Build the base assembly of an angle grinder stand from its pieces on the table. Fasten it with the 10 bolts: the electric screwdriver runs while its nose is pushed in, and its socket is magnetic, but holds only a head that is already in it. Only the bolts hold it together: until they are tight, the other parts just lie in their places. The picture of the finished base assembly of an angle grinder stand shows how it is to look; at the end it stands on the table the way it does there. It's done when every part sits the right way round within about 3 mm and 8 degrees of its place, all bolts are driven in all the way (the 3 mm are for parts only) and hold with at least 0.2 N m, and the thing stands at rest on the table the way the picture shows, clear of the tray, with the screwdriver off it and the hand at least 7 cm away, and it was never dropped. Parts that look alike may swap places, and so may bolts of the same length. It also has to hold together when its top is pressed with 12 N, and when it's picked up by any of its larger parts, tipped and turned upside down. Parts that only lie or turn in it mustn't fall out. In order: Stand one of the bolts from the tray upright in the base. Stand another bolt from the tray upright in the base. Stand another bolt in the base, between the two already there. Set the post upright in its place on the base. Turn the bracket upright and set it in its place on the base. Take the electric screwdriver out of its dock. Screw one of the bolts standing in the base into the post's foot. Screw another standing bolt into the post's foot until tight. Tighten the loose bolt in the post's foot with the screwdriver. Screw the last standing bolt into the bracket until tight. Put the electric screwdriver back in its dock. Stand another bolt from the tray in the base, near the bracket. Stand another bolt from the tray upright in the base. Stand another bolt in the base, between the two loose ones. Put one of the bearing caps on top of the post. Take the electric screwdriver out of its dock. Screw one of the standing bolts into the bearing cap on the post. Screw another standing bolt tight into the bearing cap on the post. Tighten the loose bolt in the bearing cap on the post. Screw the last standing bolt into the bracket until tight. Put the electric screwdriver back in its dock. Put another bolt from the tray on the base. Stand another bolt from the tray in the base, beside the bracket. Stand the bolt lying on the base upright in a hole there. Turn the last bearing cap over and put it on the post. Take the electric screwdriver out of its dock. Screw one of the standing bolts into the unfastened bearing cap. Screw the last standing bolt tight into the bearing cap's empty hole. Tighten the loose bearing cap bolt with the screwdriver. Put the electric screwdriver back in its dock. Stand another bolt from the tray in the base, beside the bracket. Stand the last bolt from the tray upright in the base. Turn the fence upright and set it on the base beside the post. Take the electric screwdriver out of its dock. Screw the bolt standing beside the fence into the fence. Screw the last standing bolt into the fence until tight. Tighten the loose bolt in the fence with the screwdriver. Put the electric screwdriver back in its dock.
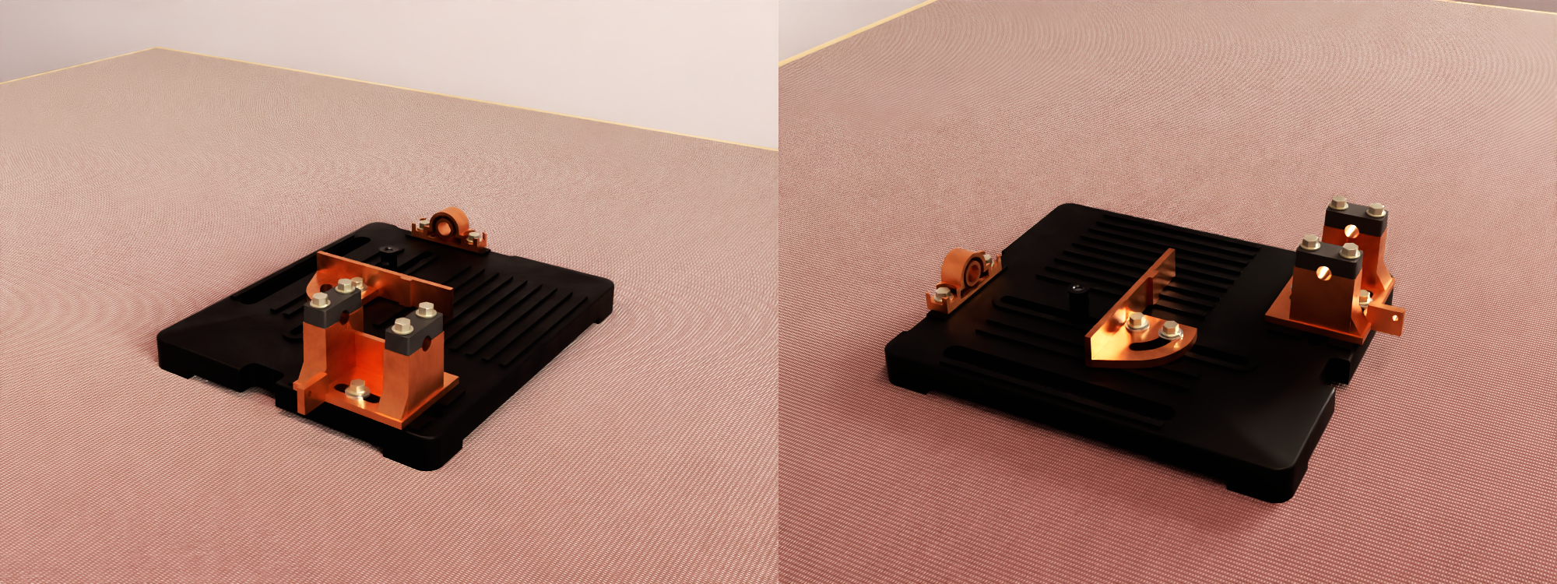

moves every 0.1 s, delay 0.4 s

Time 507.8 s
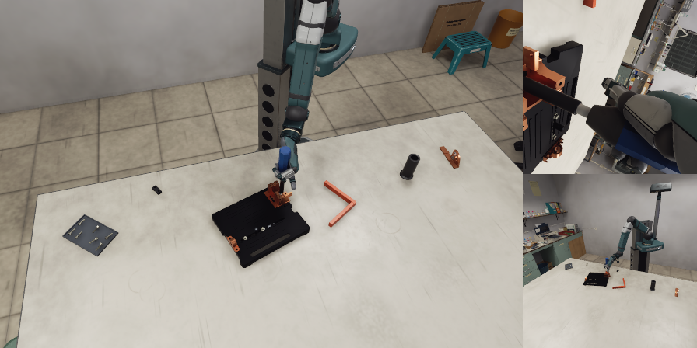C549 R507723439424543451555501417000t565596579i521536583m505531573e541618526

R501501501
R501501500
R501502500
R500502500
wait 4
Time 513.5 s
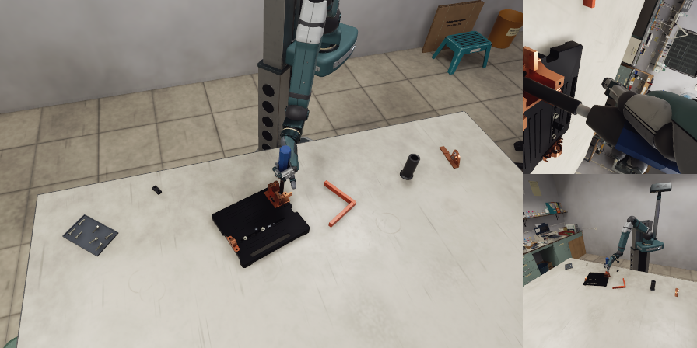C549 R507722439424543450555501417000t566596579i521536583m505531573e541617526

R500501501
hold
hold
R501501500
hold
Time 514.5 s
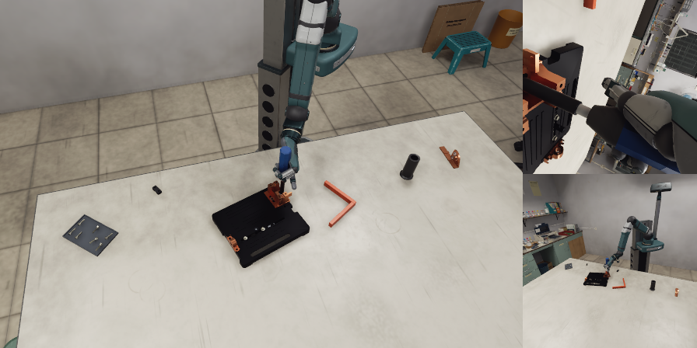C549 R507723439424543451555501417000t565596579i521535583m505531573e541618526

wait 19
R499502500
R499504500
R499504500
R499504500
R499503500
hold
hold
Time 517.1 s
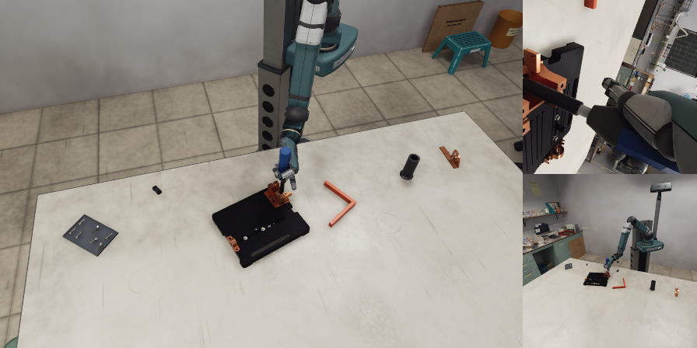C549 R507724439425543451555501417000t565596579i521535583m505531573e541618525

R499503501
hold
hold
R499503500
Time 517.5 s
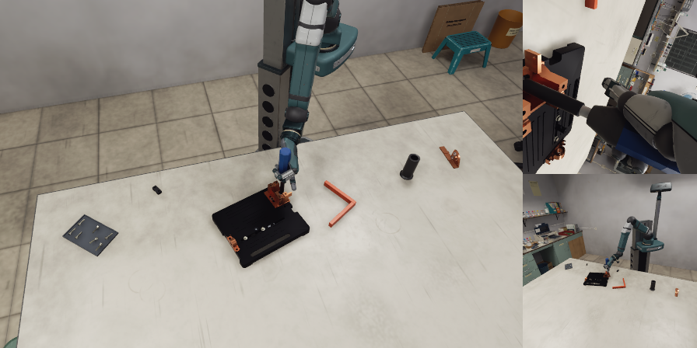C549 R507724438425544451555501417000t565596579i521535583m505531573e541618525

hold
R499503501
R499503501
hold
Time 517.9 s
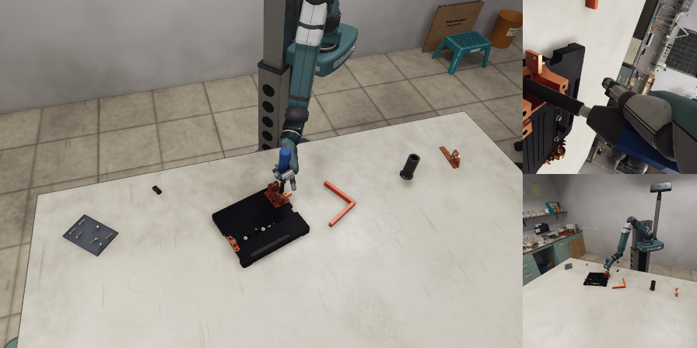C549 R507724439425544451555501417000t565596579i521535583m505531573e541619525

R499502500
R499500501
R500499501
hold
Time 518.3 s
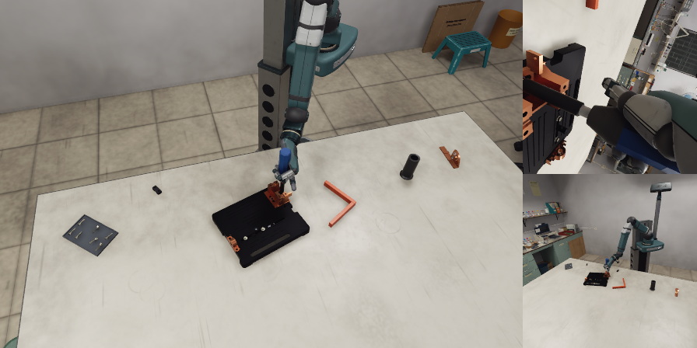C549 R507725438425544451555501417000t565596579i521535583m505531573e541619525

hold
hold
hold
hold
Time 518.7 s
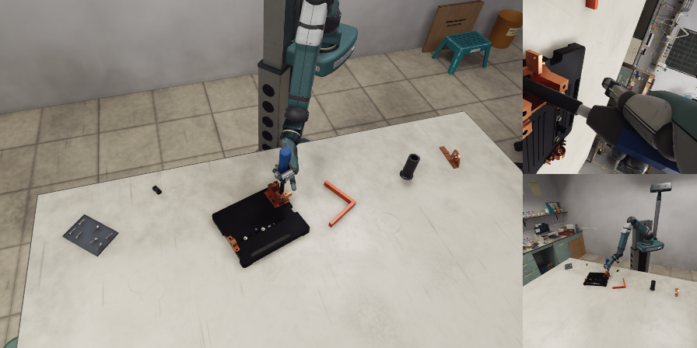C549 R507724439425543451555501417000t565596579i521535583m505531573e541618525

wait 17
R499500500
R499499500
R500496500
R500492500
R501486500
R501482500
R501482500
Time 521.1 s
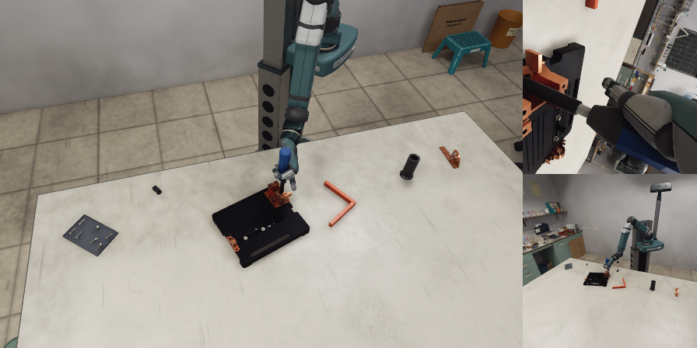C549 R507724439424543451555501417000t566596579i521535583m505531573e541618525

R500485500
R500490501
hold
R501498500
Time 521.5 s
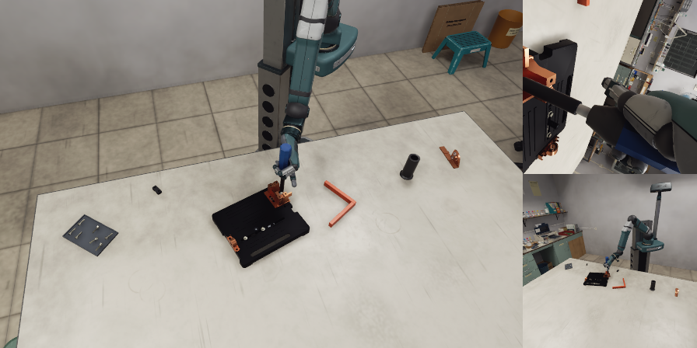C549 R507718438424542450555501417000t566596579i521535583m505531573e542614528

hold
hold
hold
hold
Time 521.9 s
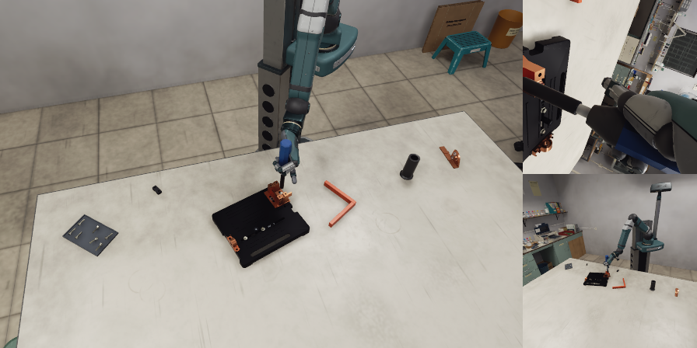C549 R507716438424543450555501417000t566596579i521535583m505531573e542613530

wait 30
R500498500
R500495499
R498491496
R495486488
R490483478500501499500
R485484468
R483488462
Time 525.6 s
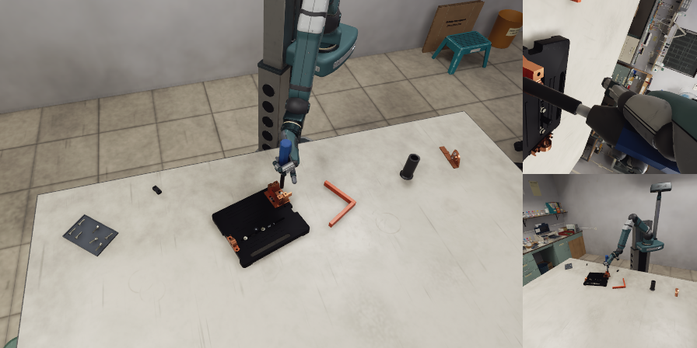C549 R507715438424543450555501417000t566596579i521535583m505531573e542612530

R482494459500501499500
R482501460
R483508461
R485513464500500500500
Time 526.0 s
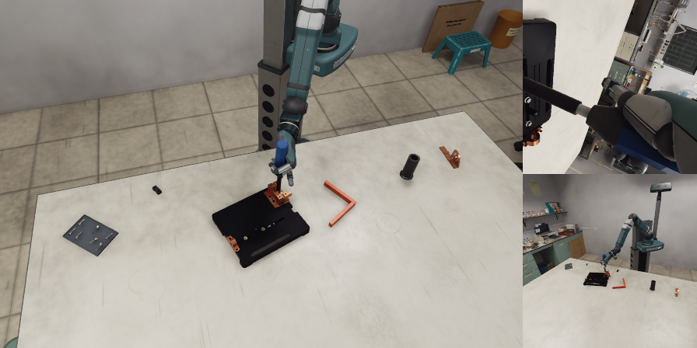C549 R501709428424543451554501416000t566596579i521535583m505531573e541614529

R490519474
R495522484500500499500
R499523493
R502521498
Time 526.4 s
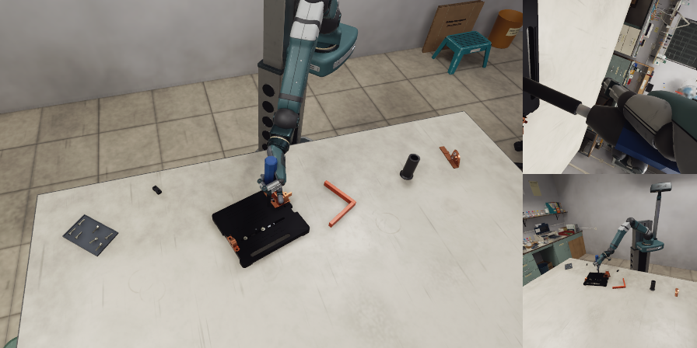C549 R493710412423543453553501415000t566596579i521535583m505531573e537626521

R503516500
R503510500
R502505500
hold
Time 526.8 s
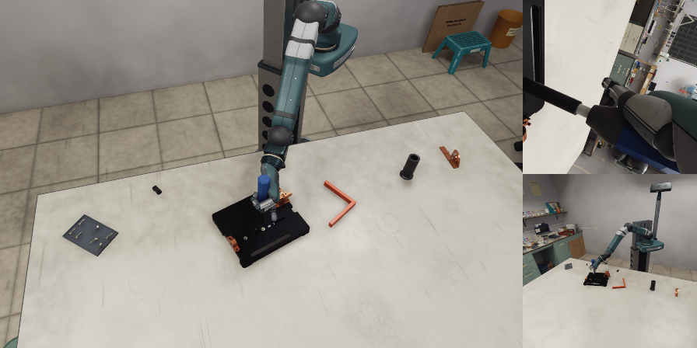C549 R490719406423543453552501415000t566596579i521535583m505531573e535635517

hold
hold
hold
hold
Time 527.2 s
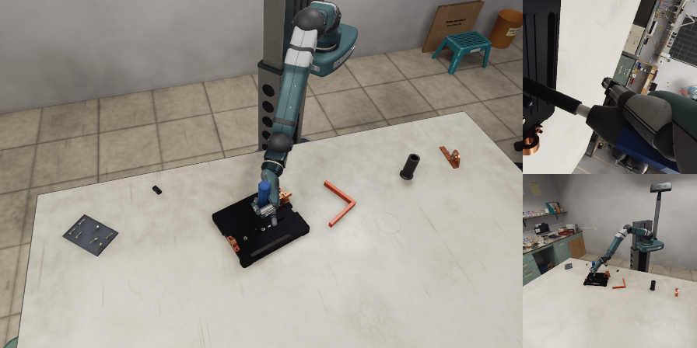C549 R491723406423543453552500415000t566596579i521535583m505531573e535637516

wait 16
R501500500
R501502499
R501503499
R501503499
R501502500
R501502500
R500502500
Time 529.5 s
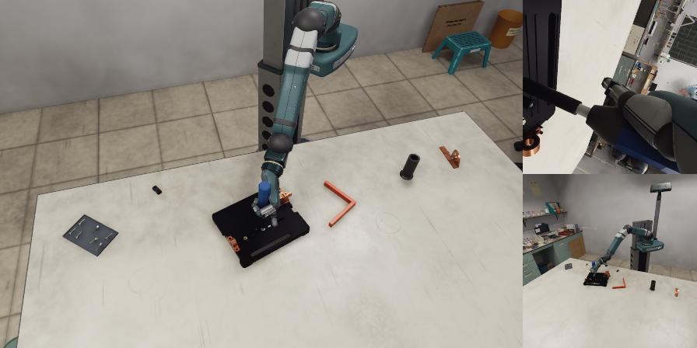C549 R491724405423543453553500415000t566596579i521535583m505531573e535638515

R499503500
R499505500
R499505500
R499504500
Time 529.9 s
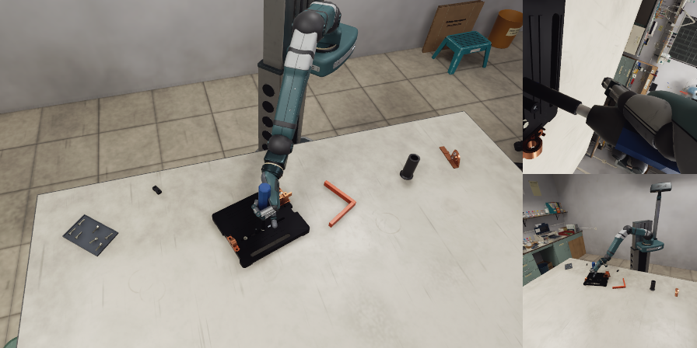C549 R491725405423543453553500415000t566596579i521535583m505531573e535639515

hold
hold
R500501501
hold
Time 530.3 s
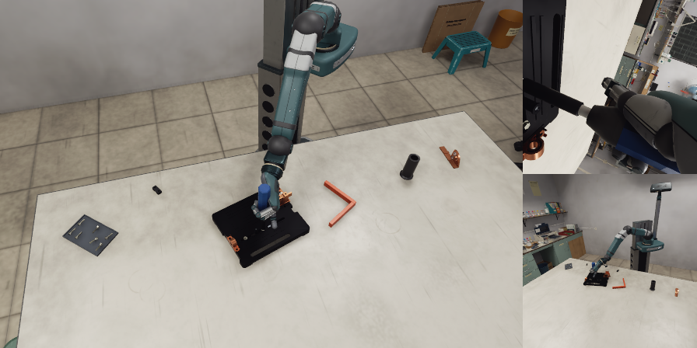C549 R491726405423543453552500415000t566596579i521535583m505531573e535640515

hold
hold
hold
hold
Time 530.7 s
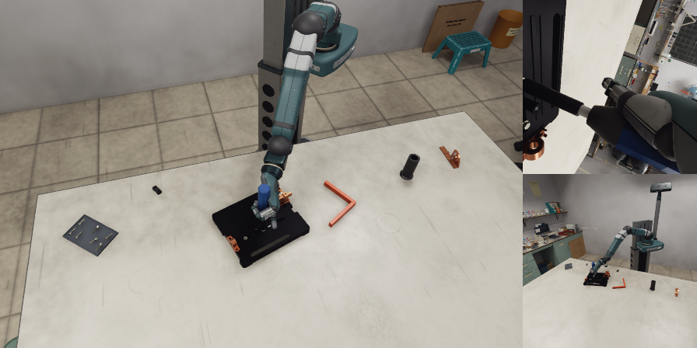C549 R491726405423544453552500415000t566596579i521535583m505531573e535639515

hold
hold
hold
hold
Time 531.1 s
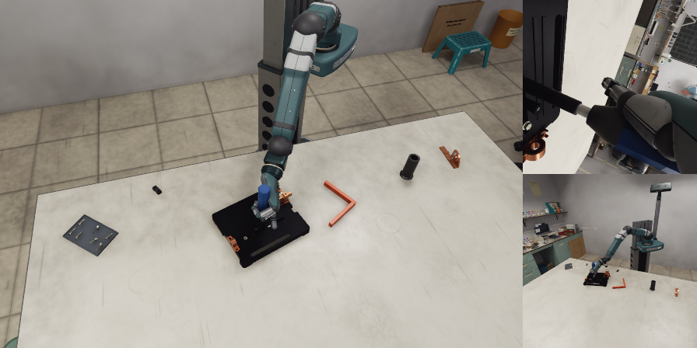C549 R491726405423543453552501415000t566596579i521535583m505531573e535640515

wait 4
R500497500
R500494500
R500489500
R501484500
R501480500
R501480501
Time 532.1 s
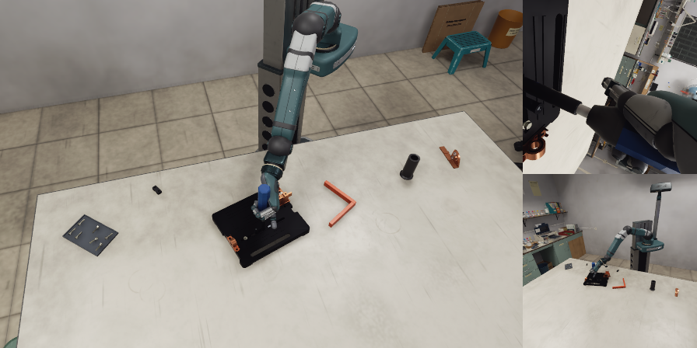C549 R490726405423543453552501415000t566596579i521535583m505531573e535639515

R500483501
hold
hold
hold
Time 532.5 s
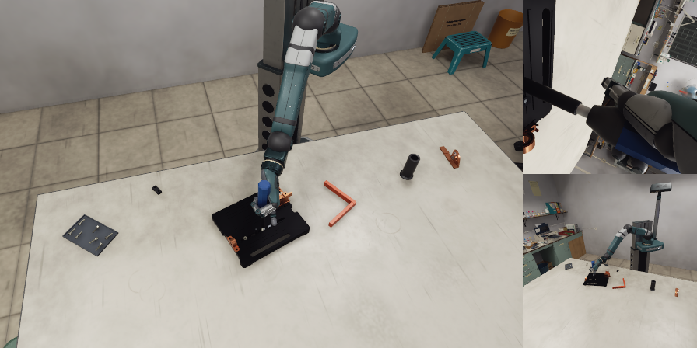C549 R490720405423543453552500415000t566596579i521535583m505531573e536635517

hold
hold
hold
hold
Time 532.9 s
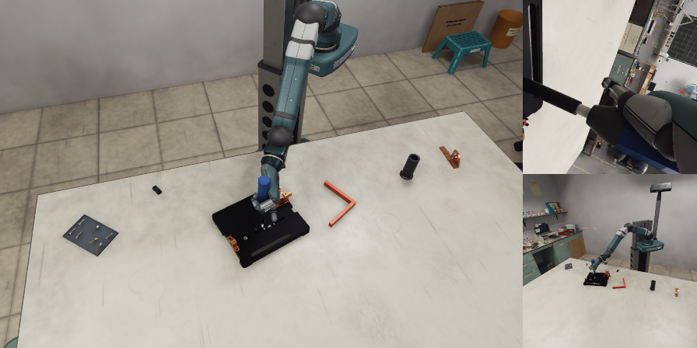C549 R490717405423543453552501415000t566596579i521535583m505531573e536633517

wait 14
R501498500
R501494500
R501489500
R501483500
R500479500
R500480500
R500486500
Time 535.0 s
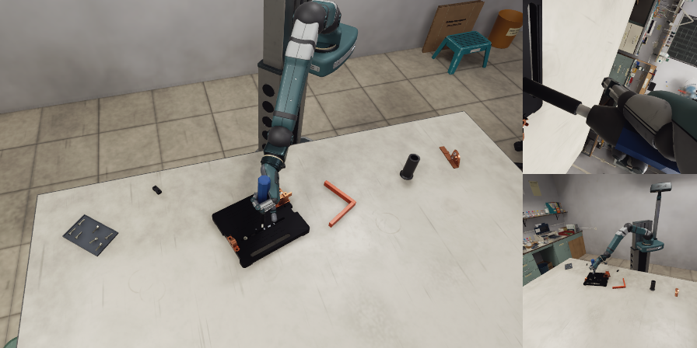C549 R490716405423543453552500415000t566596579i521535583m505531573e536632518

R501492500
hold
hold
hold
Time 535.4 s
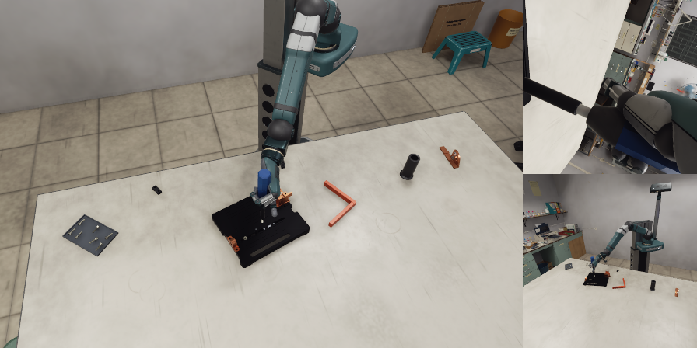C549 R490709405423543453552500415000t566596579i521535583m505531573e537628520

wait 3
B500500503
R507499499500499500500 B500500512
R519499496500497500500 B500500527
R534498492501495500500 B500500542
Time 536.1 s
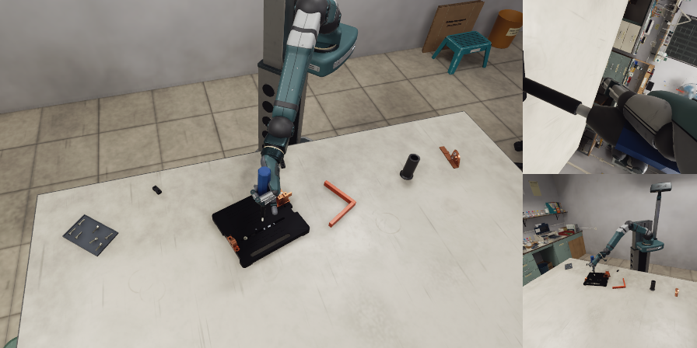C549 R490707405423543453552500415000t566596579i521535583m505531573e537628520

R543498492501494499500 B500500555
R544499495500494499500 B500500565
R540499498500494499500 B500500572
R533499500500495500500 B500500576
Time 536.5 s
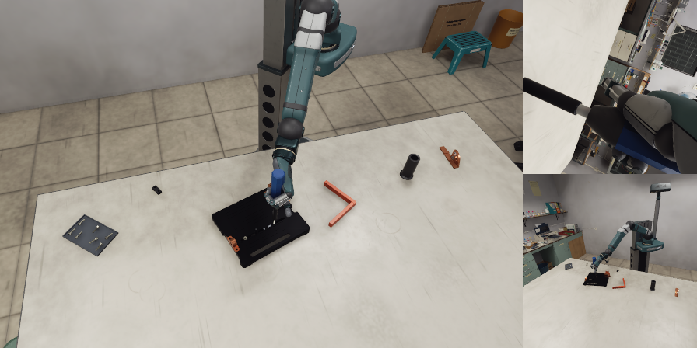C549 R510707400428542445561501421000t566596579i521535583m505531573e545627519

R523499501 B500500577
R512499502501498499500 B500500574
R502499501501500499500 B500500568
R491498499501501499500 B500500559
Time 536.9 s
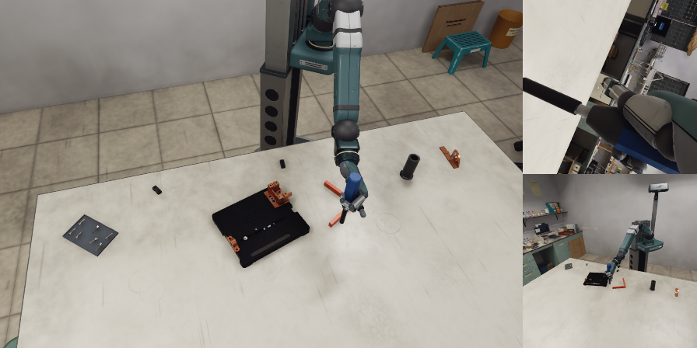C549 R573707398449542425583501443000t566596579i521535583m505531573e567627521

R480499495500503500500 B500500546
R470499491500504500500 B500500532
R462500489501506500500 B500500517
R458499488501506499500 B498500506
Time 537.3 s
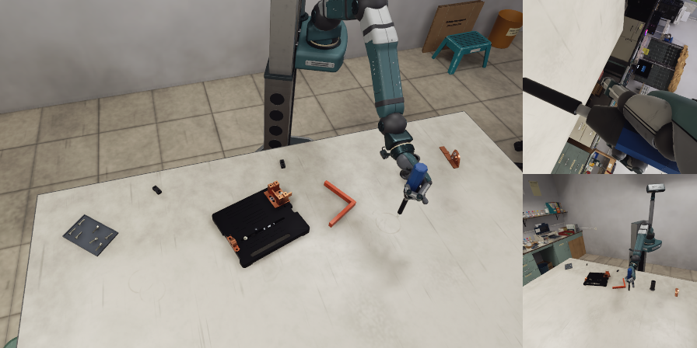C549 R607707405462543418591501458000t566596579i521535583m505531573e582626526

R461498489501506499500 B493500500
R470498492500504500500 B485500499
R482498496500502500500 B476500499
R491499499 B468500499
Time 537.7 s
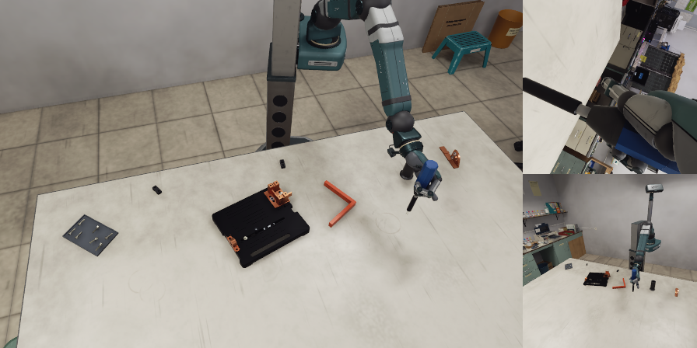C549 R604708405461543419590501457000t566596579i521535583m505531573e581627526

B461500500
B455500500
B448500500
R500498501501500499500 B443500500
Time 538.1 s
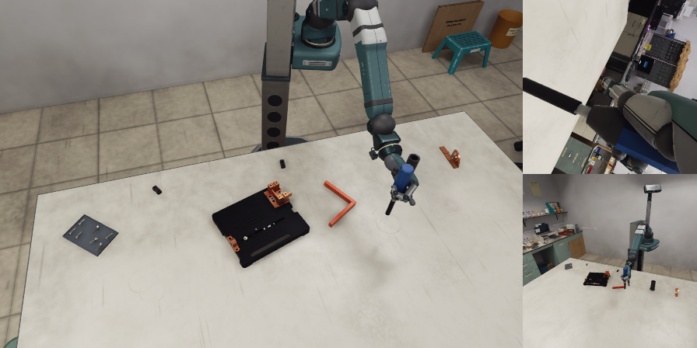C549 R586707403457542420588501453000t566596579i521535583m505531573e569628526

B438500500
B433500500
R501499500 B429500499
B427500499
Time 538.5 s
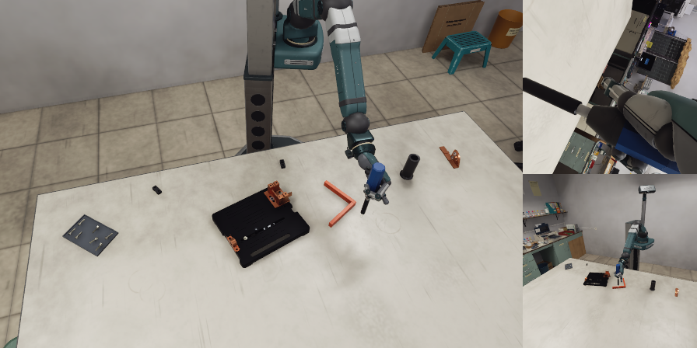C549 R566708404457543421588501452000t566596579i521535583m505531573e548628527

B425500500
B425500500
B424500500
R500499501 B425500500
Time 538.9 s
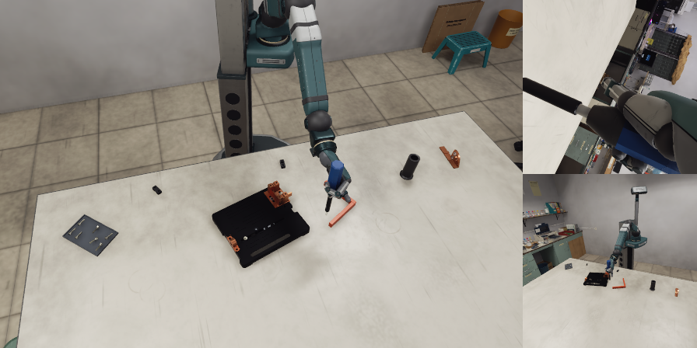C549 R537707406457543421588501452000t566596579i521535583m505531573e520628529

B426500500
B429500500
B432500499
B437500500
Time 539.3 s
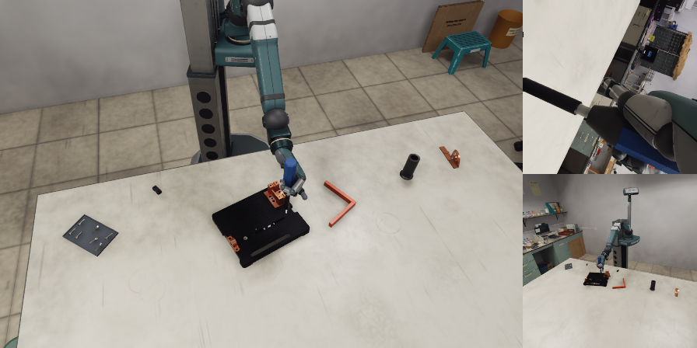C549 R506707409457543421588500452000t566596579i521535583m505531573e489628532

B442500500
B447500500
B453500500
B460500500
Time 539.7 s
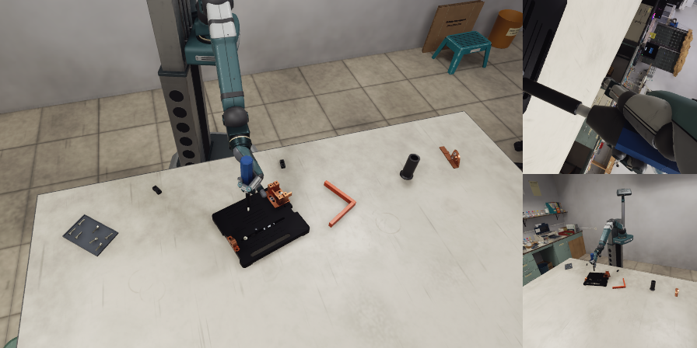C549 R477707411457543421588500452000t566596579i521535583m505531573e461628534

B467500500
B474500500
B482500500
B490500500
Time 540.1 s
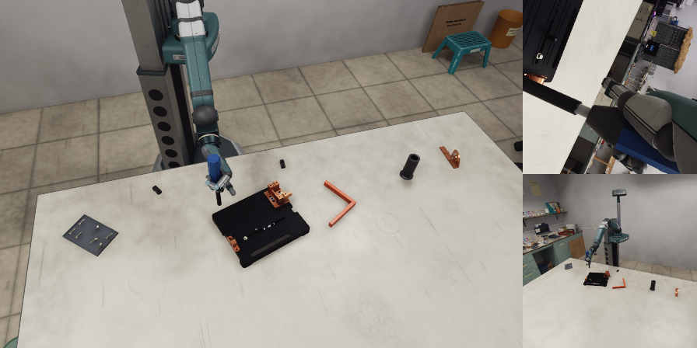C549 R458707412457543421588500452000t566596579i521535583m505531573e441628535

hold
hold
hold
hold
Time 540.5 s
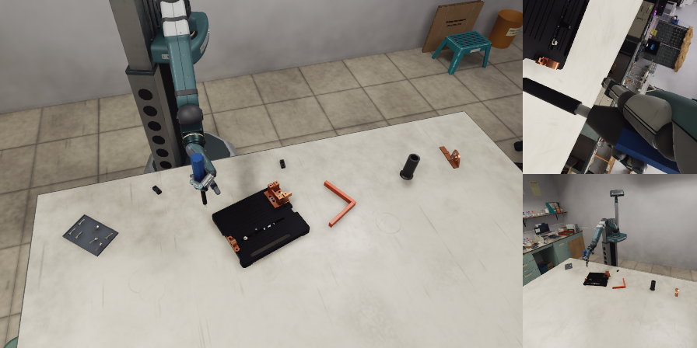C549 R450707413457543421588500452000t566596579i521535583m505531573e433628536

hold
hold
hold
hold
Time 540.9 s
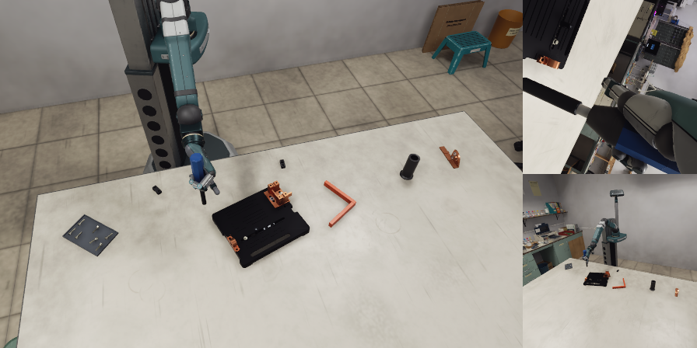C549 R450707413457543421588501452000t566596579i521535583m505531573e433628536

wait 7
R502499501
R509499502501499500500
R519499503501497500500
R532499506500495500500
R542500510500494499500
R548500513501493499500
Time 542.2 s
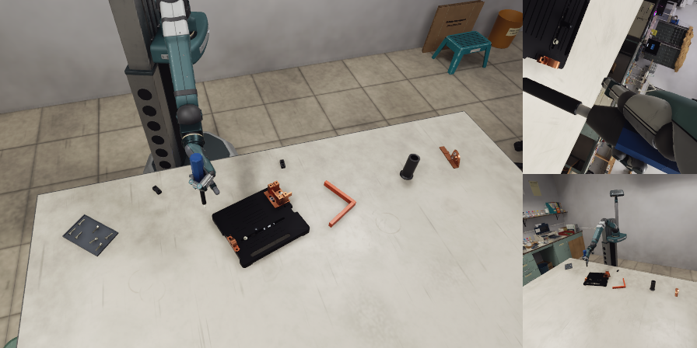C549 R450707413457543421588500452000t566596579i521535583m505531573e433628536

R550499514501493499500
R550498514500492500500
R550498515500492500500
R551499516501492500500
